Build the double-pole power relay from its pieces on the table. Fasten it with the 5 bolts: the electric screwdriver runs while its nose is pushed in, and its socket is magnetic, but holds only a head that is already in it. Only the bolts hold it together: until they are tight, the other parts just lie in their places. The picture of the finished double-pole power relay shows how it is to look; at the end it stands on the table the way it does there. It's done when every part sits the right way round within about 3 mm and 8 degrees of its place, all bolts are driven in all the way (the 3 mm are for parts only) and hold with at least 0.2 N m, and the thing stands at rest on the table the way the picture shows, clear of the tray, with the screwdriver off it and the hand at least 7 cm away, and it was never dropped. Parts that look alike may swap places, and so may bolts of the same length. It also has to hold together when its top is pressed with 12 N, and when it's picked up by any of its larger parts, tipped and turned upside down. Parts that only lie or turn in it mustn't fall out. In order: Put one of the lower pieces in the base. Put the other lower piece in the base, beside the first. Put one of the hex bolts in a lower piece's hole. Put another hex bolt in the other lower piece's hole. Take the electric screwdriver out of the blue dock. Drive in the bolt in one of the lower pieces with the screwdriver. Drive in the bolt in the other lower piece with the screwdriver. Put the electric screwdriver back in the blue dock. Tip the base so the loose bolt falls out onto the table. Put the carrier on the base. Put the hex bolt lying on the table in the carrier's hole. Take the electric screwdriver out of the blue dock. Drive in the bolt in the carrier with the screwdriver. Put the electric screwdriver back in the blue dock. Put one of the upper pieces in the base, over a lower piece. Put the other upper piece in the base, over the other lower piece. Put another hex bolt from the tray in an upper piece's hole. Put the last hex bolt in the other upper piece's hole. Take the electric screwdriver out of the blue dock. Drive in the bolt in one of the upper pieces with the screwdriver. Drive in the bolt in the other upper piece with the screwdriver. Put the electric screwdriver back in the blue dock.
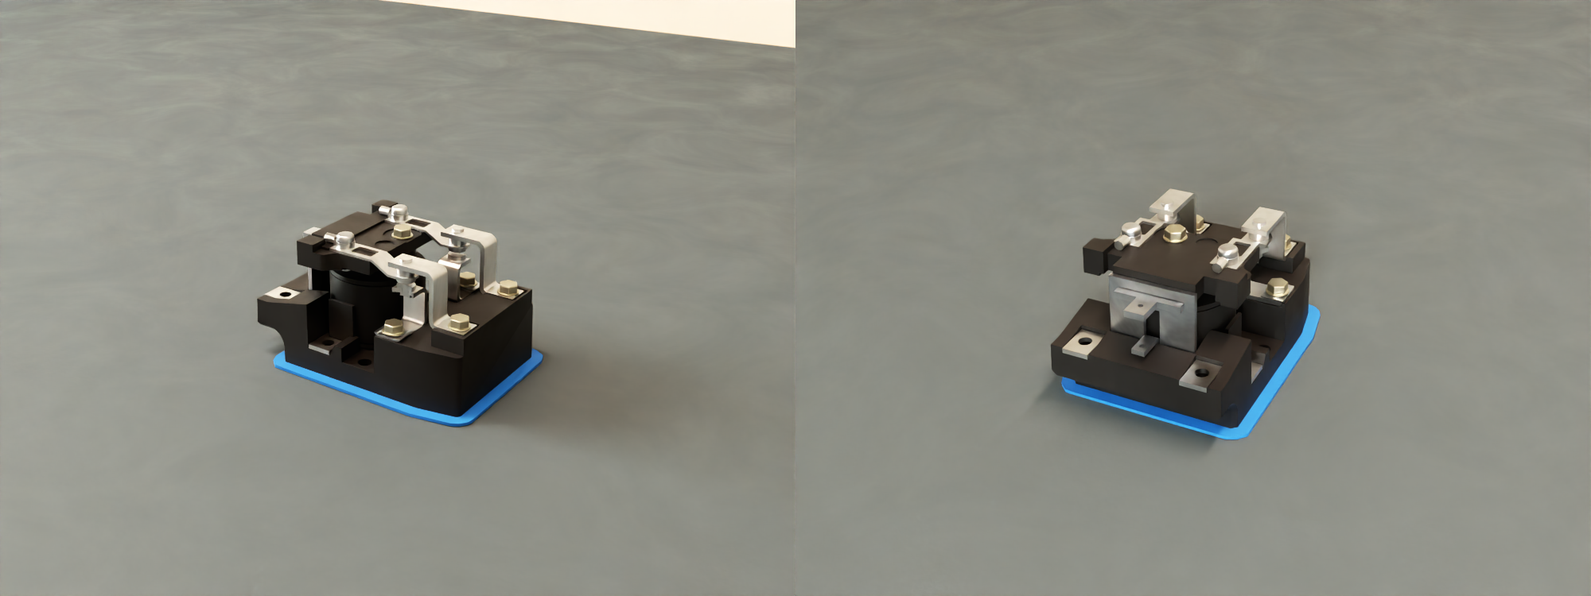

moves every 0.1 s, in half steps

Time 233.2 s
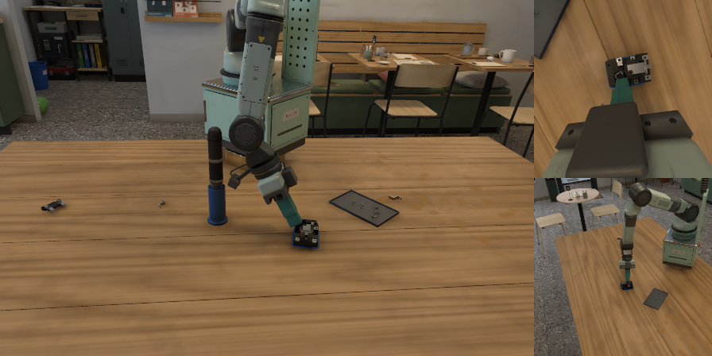C527 R518620430547587486487491401000e501490459

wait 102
R500496500
R502490501
R502486501
R508484507
R520484518
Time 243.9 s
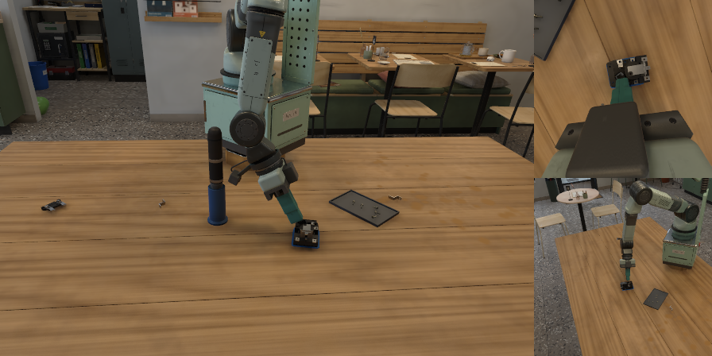C527 R519617431547587486487491401000e501488460

R535484533
R548486549
R557488566e544478524
R561490579
R563488585
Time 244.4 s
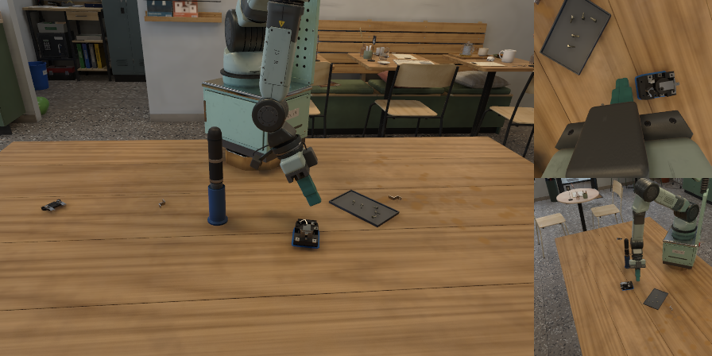C527 R532613446547587486487491401000e511482466

R564488583502500501500e567482539
R559490576504498514540
R542492557510496535540
R524494536515492547540
R501498503512488545540
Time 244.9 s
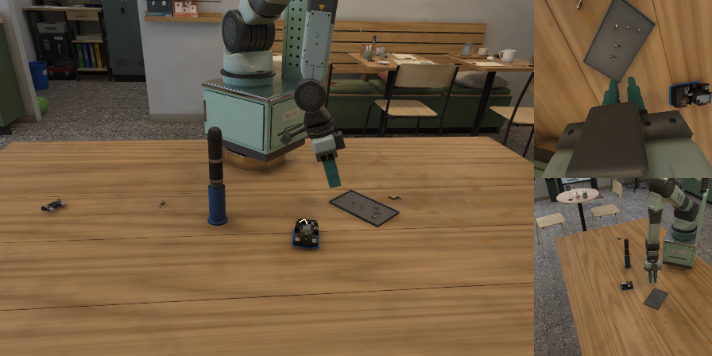C527 R544611463528596493492495400026e525474479

R485500478508484539528e402508446
R476498461507480533500
R460498444504472525500
R444502428504468518500
R438504422501480510500
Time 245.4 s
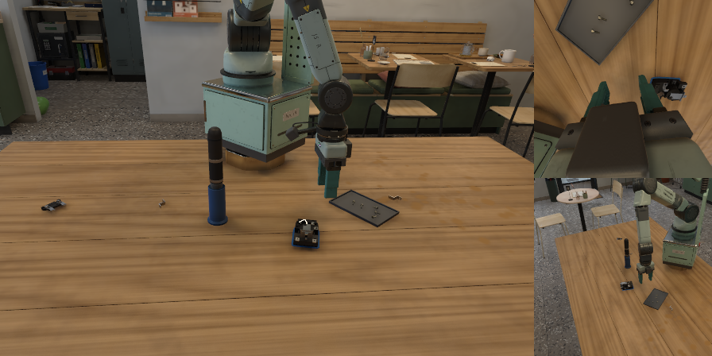C527 R536611451501600500514500401054e499480464

R439504425501492503500
R446504432
R459504441
R470502454
R482502470
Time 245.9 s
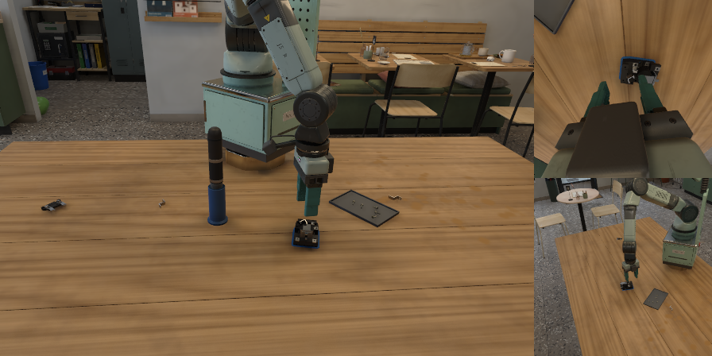C527 R524612435500600501518501402054e484486459

R491502484
hold
hold
hold
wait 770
R500500500500498500460
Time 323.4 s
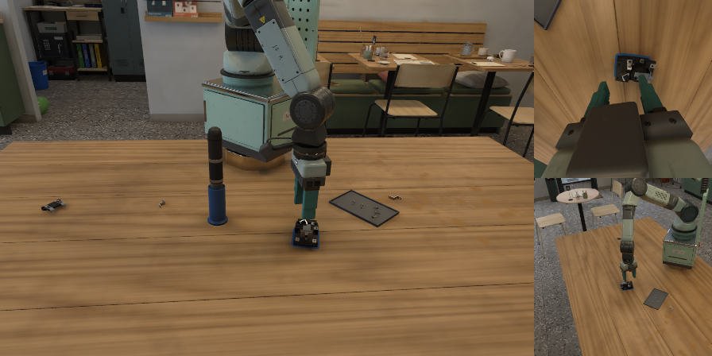C527 R522612432500600501518501402054e483487459

R498502499508496498460
R495504497516492495460
R491508495525488491500
R486512492533486491474
R484516491534484492500
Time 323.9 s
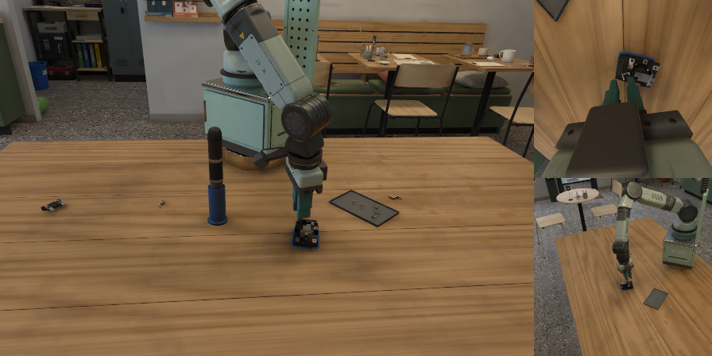C527 R520613431504598518526517405014e472498455

R486516492531484494500
R490518497523488496500
R495520502515494497500
R498514504
R499508502
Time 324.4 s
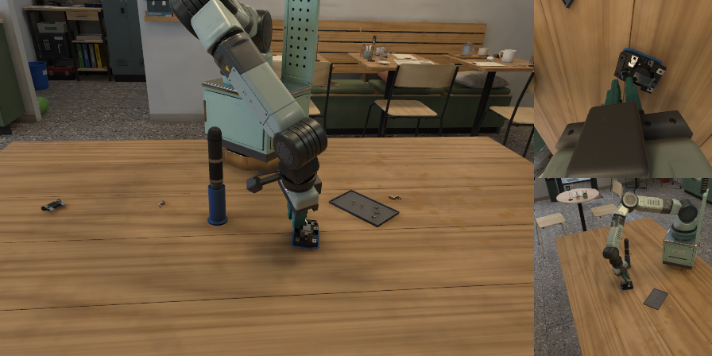C527 R518617430505593537536533413013e469511452

R499506502
hold
hold
hold
hold
hold
hold
hold
hold
hold
hold
hold
hold
hold
hold
R499506502
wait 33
R499506502500498500496
R499504502
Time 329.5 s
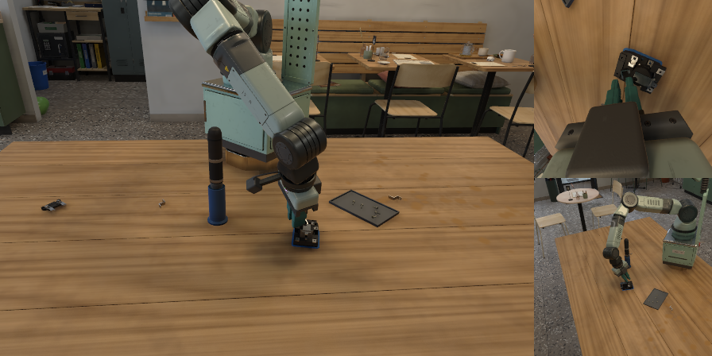C527 R518618430506593537537532413012e469511452

R501502503
R501502503499502502505
hold
hold
hold
R499502497
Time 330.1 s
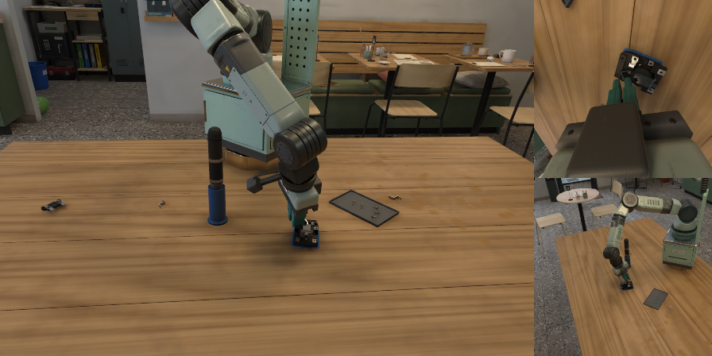C527 R518618431505593536536532412008e469511452

hold
R500500500
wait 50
R500502500
R500504500
R501506503
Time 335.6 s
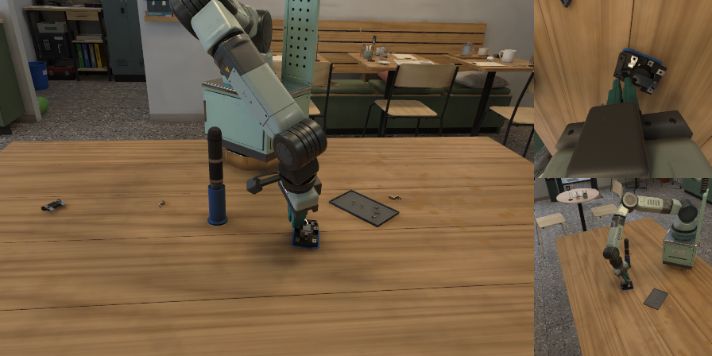C527 R518618430505593536536532412008e469511452

hold
R501504503
hold
R500504500
hold
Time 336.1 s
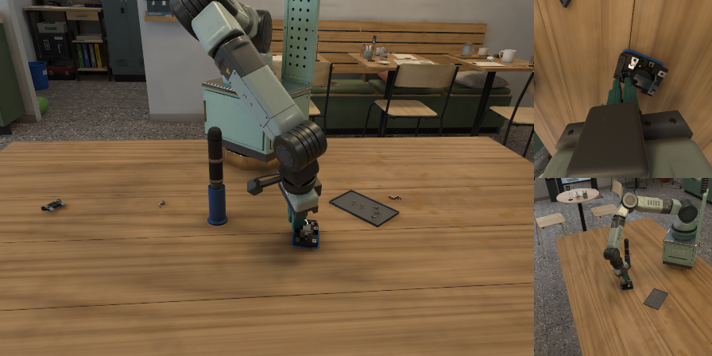C527 R518619431505593536536532412008e469512451

R500504500
R499504502
R500500500
hold
hold
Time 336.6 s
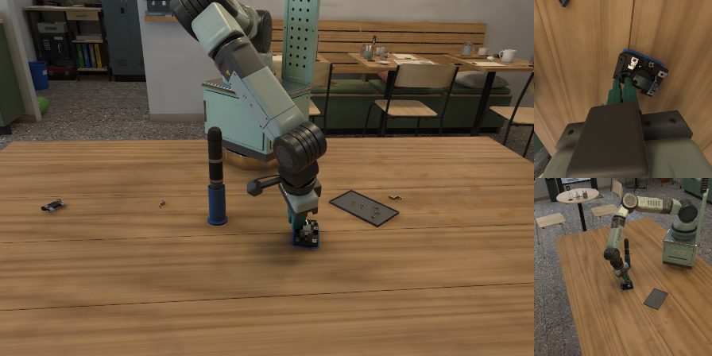C527 R518620431505593536536532412007e469512451

hold
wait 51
R499502502
R501502503
hold
hold
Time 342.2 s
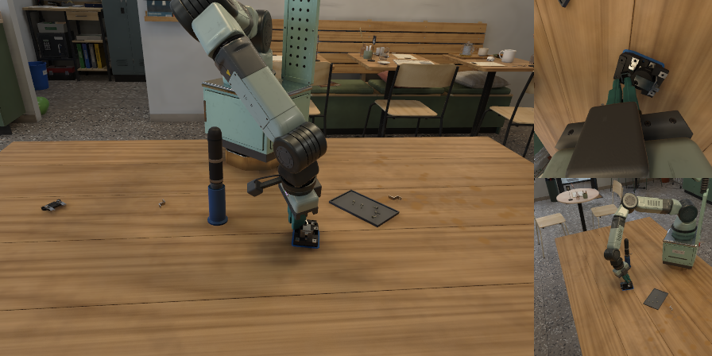C527 R518620431505593536536532412008e469512451

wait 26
R500500500500498500497
hold
hold
R500500500500500500497
hold
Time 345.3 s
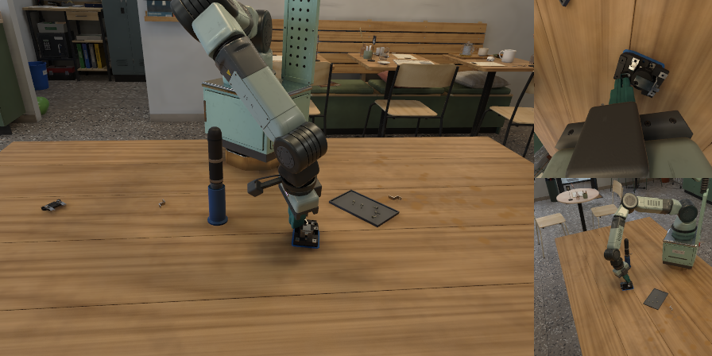C527 R518620431505593536537532413002e469512451

hold
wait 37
R500498500
R500494500
R498492499
R498490499
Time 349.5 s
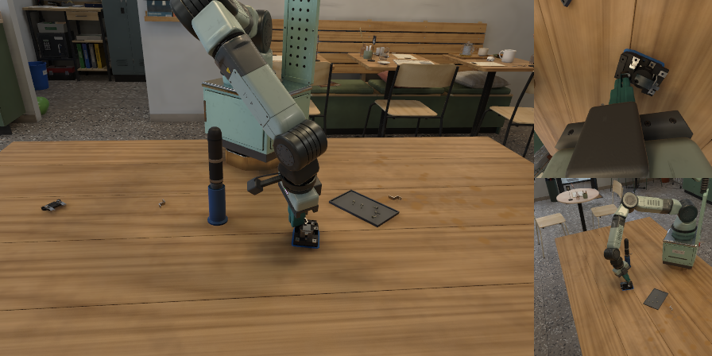C527 R518619431505593536536532413002e469511451

R499488497
R497482496499506502500
R493478492497514505500
R491478488497526510500
R489486487495540513500
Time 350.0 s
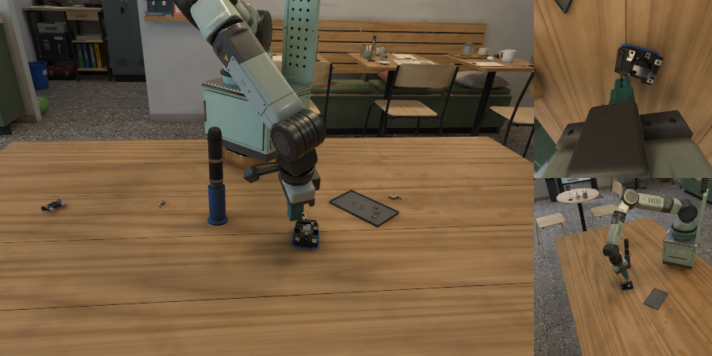C527 R517614429505594534526532409002e469507453

R486490488494552519500
R484494487495560522500
R484496487496562523500
R484496487500562525500
R484496487503562524500
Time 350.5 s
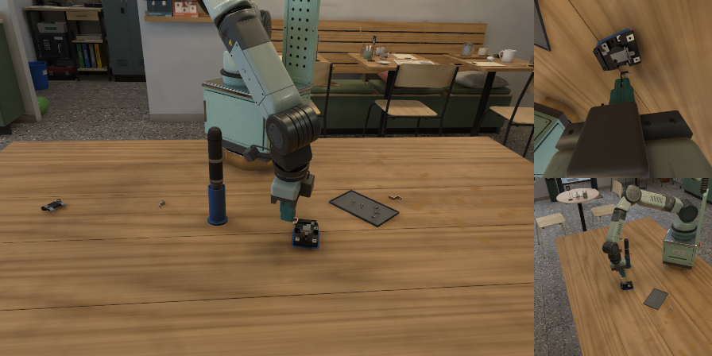C527 R512613426502596529463527411002e474499454

R484496484505564523500
R483498486510562524500
R483500486513564523500
R483500486513564521500
R481500485517562519500
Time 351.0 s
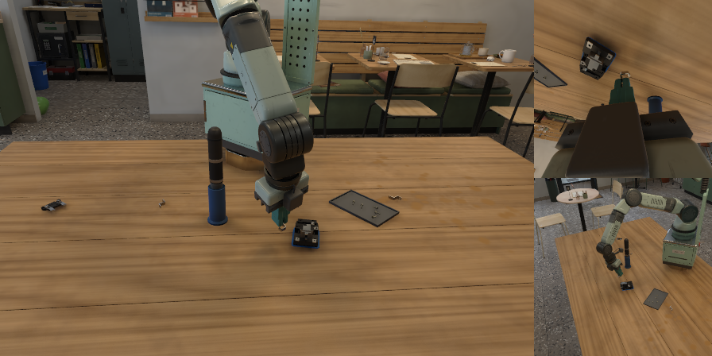C527 R508612422501593538415521451002e480501453

R481500485519564515500
R480500487520564513500
R480500487523562513500
R481502485525562509500
R479502484525562505500
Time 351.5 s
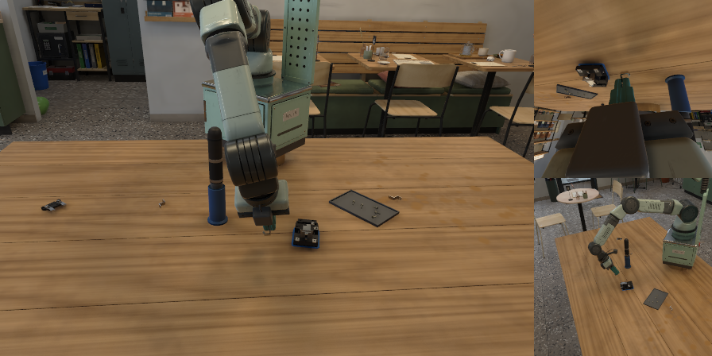C527 R502612417518584551402514512002e477512450

R479502484525562500500
R481504485524562497500
R483504486523562495500e445544504
R481504485525564491500
R481502485523562487500
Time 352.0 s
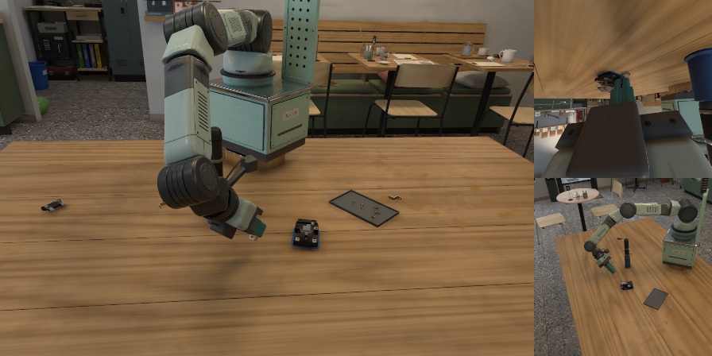C527 R497613413552570550426508566002e465524450

R478504486519564486500
R481504485519564483500
R483504486518564480500
R484504487513562477500
R480506487511564476500
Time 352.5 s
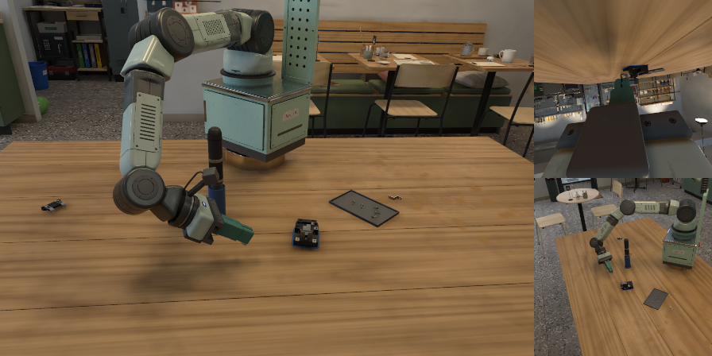C527 R492614409584552518477503597002e446528457

R482506488506562476500
R483508489504558477500
R485510490501552478500
R488512493500540484500
R489518496499526490500
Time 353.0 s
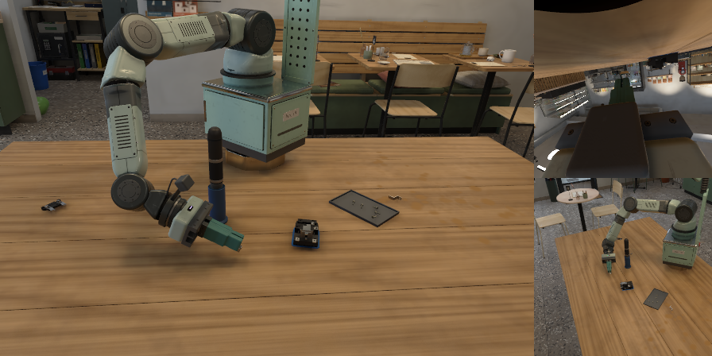C527 R488616406591535479523500597002e427532469

R493518496498514495500
hold
hold
hold
hold
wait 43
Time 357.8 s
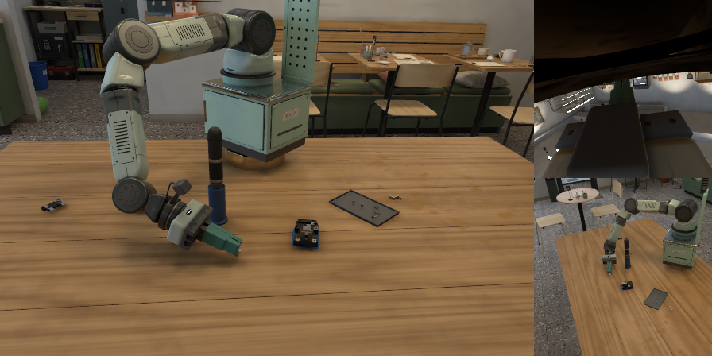C527 R488618406591533475527500596002e425535471

R500502500500506500500
R498504499500514500500
R498504499500518500500
R498506499500518500500
R500504500500512500500
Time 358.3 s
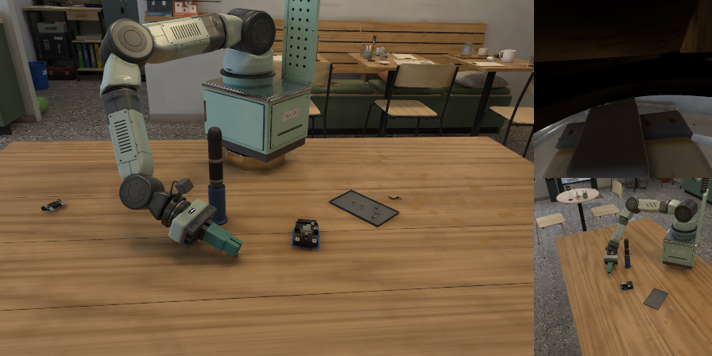C527 R488619406587533465538500593002e421536475

R500504500
hold
R500504500
hold
R500502500
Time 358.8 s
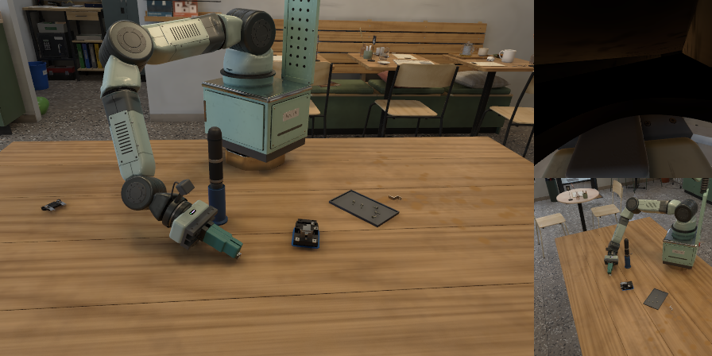C527 R488620406587533463539500592002e421536475

hold
R500502500
hold
R500502500
R500502500
R500504500
R500500500
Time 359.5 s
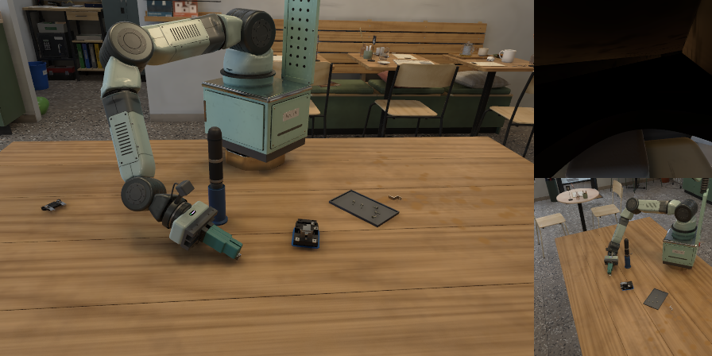C527 R488621406587533463539500592002e421537475

hold
hold
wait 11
R500500500500500500514
R500500500500500500506
R500500500500500500506
